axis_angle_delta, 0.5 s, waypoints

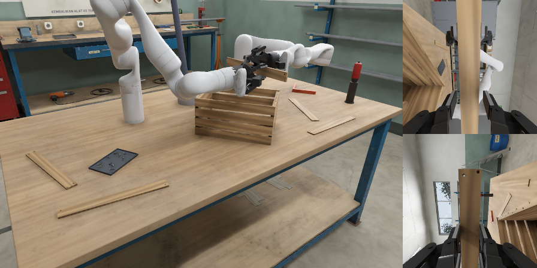R 527 -20 277, 0 100 0, 0 0 -100, 32. L 419 24 277, 1 -100 0, -1 0 100, 47. Camera 1245 -787 534, -73 52 -44, 58 82 0

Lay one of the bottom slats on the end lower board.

right position: 0.1 0.0 0.1; gripper: 0.0
left position: -0.1 0.1 0.0; gripper: 0.0
